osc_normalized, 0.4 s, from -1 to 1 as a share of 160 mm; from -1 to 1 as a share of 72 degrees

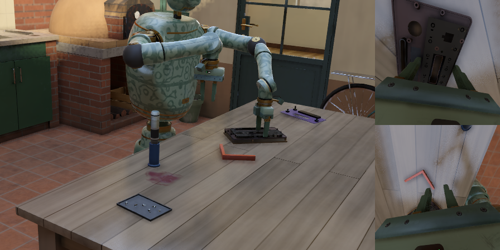R 449 -300 242, 0 0 -100, -94 -34 0, 31. L 548 34 41, 0 -1 -100, 71 -70 0, 80. Base. Camera 1328 -1839 692, -51 81 -30, 84 54 5

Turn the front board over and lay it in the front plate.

[0.000, 0.000, 0.000, 0.000, 0.000, 0.000, 0.44, 0.003, 0.001, 0.212, 0.000, 0.000, 0.000, -0.45, 0.000, 0.000, 0.000]
